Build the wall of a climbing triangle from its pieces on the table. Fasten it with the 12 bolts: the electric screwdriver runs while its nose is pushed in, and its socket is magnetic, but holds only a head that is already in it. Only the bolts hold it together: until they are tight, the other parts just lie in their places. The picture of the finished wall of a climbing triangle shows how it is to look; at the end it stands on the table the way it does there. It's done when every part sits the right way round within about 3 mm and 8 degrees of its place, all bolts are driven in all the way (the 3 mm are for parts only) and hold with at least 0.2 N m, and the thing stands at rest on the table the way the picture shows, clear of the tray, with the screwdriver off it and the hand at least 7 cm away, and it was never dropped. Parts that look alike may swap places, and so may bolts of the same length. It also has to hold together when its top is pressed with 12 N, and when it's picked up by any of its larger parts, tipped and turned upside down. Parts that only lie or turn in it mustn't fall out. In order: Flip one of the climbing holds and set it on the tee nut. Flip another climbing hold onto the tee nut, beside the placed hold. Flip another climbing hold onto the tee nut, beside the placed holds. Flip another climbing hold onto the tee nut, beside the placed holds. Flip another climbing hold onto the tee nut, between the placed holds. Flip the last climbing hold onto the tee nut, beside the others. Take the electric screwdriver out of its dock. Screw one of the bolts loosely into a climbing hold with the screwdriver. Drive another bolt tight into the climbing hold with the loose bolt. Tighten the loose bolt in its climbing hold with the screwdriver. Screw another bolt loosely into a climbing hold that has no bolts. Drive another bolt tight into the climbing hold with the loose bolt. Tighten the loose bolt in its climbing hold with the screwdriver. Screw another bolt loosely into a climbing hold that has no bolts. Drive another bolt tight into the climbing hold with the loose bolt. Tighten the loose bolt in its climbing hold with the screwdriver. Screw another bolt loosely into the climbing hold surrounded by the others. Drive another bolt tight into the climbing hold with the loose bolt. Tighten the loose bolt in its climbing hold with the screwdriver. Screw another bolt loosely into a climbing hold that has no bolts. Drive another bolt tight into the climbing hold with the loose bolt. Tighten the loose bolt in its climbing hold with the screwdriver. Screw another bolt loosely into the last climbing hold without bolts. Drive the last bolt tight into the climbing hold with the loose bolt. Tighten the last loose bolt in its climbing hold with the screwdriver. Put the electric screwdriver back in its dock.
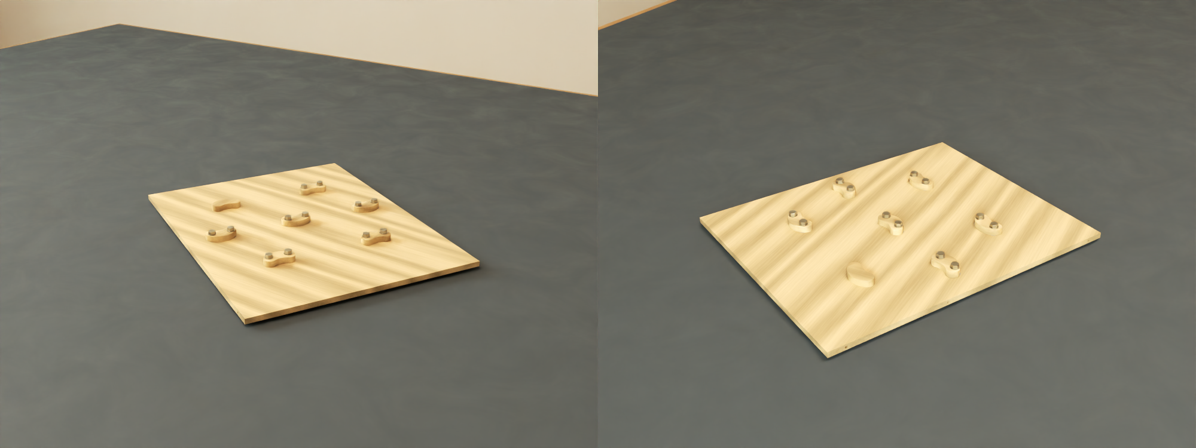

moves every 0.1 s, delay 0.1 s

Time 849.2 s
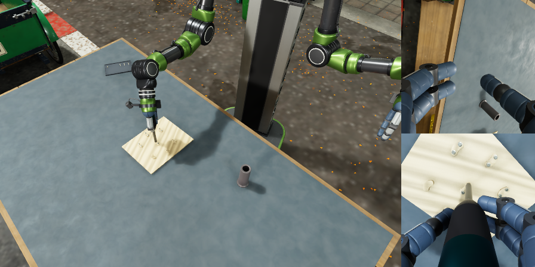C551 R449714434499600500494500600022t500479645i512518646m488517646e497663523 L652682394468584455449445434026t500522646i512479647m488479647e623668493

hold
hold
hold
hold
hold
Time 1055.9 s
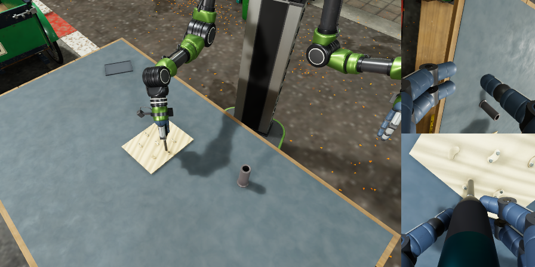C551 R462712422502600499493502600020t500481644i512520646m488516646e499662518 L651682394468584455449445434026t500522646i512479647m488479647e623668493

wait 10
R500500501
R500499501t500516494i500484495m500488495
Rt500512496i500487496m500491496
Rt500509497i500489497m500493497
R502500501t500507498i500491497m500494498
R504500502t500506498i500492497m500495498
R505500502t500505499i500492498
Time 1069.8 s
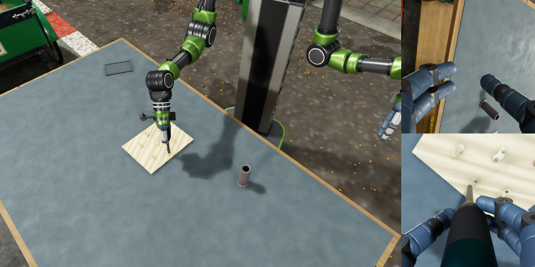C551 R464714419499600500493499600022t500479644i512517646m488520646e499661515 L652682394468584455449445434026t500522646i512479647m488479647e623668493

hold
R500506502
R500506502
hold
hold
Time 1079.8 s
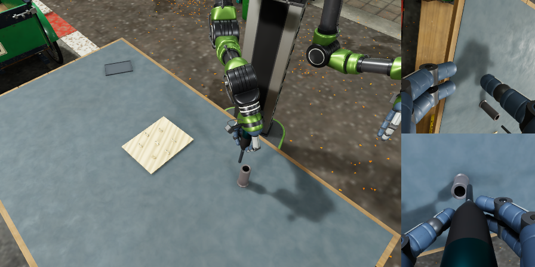C551 R535683386496600501447497585022t500479644i512516646m488520646e521644487 L652682394468584455449445433026t500522646i512479647m488479647e623668493

hold
R503498500
hold
hold
hold
hold
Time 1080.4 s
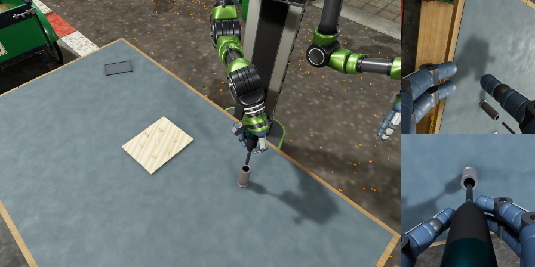C551 R539683385499600499444500583022t500479644i512516646m488520646e522643486 L651682394468584455449445433026t500522646i512479647m488479647e623668493

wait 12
R500501502
R499506502
R499513503
R499519503500500499500i500484493
R499523502
R499525502
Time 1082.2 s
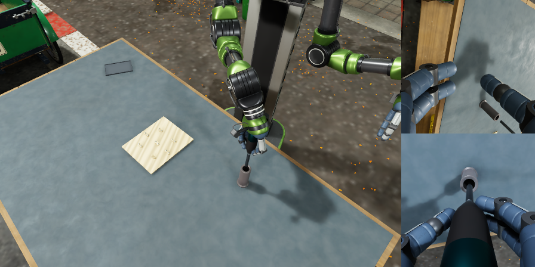C551 R539686385499600499445500583022t500479644i512516646m488520646e522644486 L651682394468584455449445434026t500522646i512479647m488479647e623668493

R499527502
R500528502
R499531502
R499533501
R499533501
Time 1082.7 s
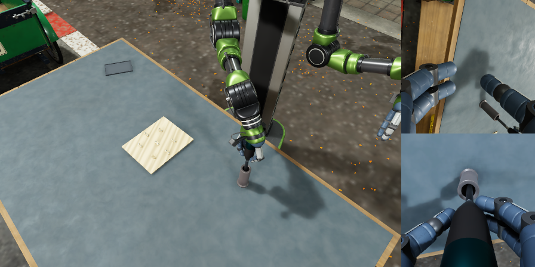C551 R539697385500600499445500583022t500479644i512516646m488520646e521644487 L651682394468584455449445434026t500522646i512479647m488479647e623668493

R499531502
R499524502
R499517502
R499511501
R500507501
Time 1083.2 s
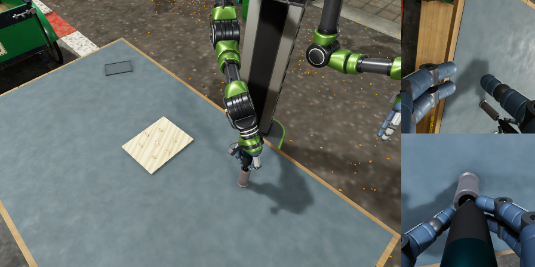C551 R539709385500600499445500583022t500479644i512516646m488520646e521644487 L651682394468584455449445433026t500522646i512479647m488479647e623668493

R500506501
R500506501
R500506502
R500506502
R500506502
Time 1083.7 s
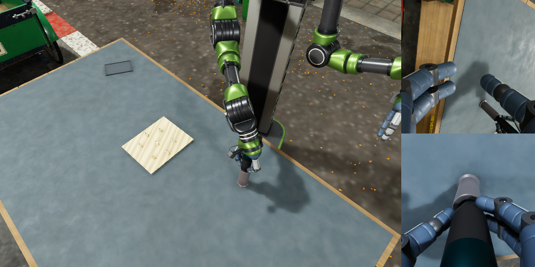C551 R539713385500600499445500583022t500479644i512516646m488520646e521643486 L651682394468584455449445434026t500522646i512479647m488479647e623668493

R500505502
hold
hold
hold
hold
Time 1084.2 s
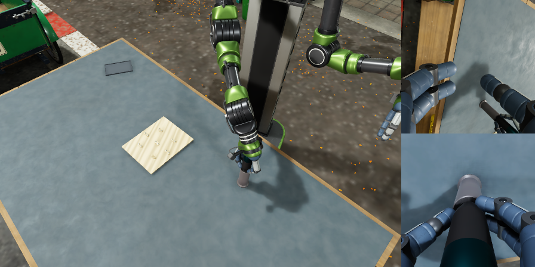C551 R539715385500600499445501583022t500479644i512516646m488520646e522643486 L652682394468584455449445434026t500522646i512479647m488479647e623668493

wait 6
R499501503t500511496i500491497m500489496
Rt500501500i500499500m500499500
Rt500499500i500501500m500501500
Rt500498500i500503500m500503500
Rt500497500i500504500m500504500
Rt500494500i500511500m500508500
Rt500483500i500521500m500515500
Rt500485500i500517500
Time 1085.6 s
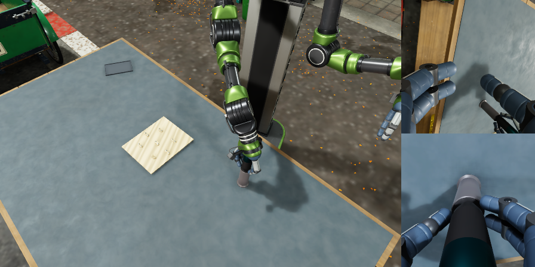C551 R539715385500600499445501583035t500473645i512523647m488526646e522643486 L651682394468584455449445434026t500522646i512479647m488479647e623668493

Rt500491500
hold
Rm500502500
hold
R499497502
R499491502
R499480502
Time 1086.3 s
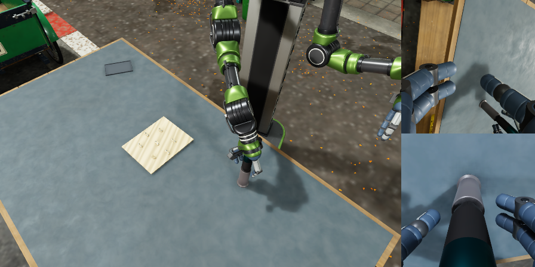C551 R539715385500600499445501583060t500461645i512538647m488537646e522643486 L651682394468584455449445434026t500522646i512479647m488479647e623668493

R499466501
R500453501
R499445501
R499441502
R500441502
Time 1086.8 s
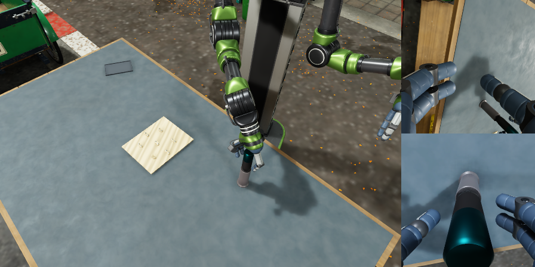C551 R539702385500600499445501583060t500461645i512538647m488538646e521645487 L651682394468584455449445434026t500522646i512479647m488479647e623668493

R500446502
R501456502
R501469502
R500482502
hold
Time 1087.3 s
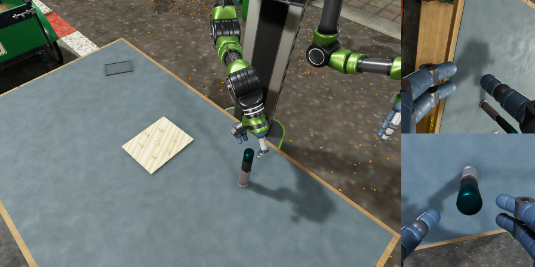C551 R539683385500600499444501583060t500461645i512538647m488538646e522644486 L651682394468584455449445434026t500522646i512479647m488479647e623668493

hold
hold
hold
hold
R500499502
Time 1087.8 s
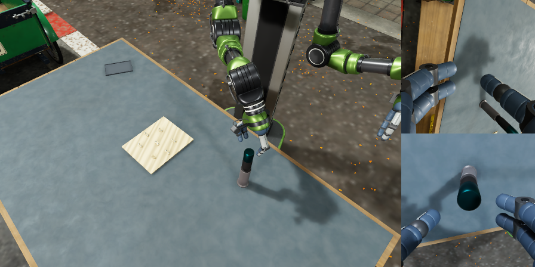C551 R539681385500600499445501583060t500461645i512538647m488538646e522643486 L651682394468584455449445434026t500522646i512479647m488479647e623668493

hold
hold
hold
hold
hold
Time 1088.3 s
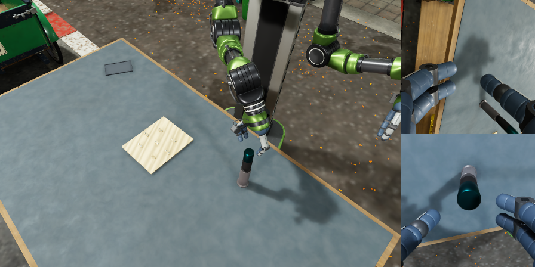C551 R539681385500600499445501583060t500461645i512538647m488538646e522643486 L651682394468584455449445434026t500522646i512479647m488479647e623668493

done
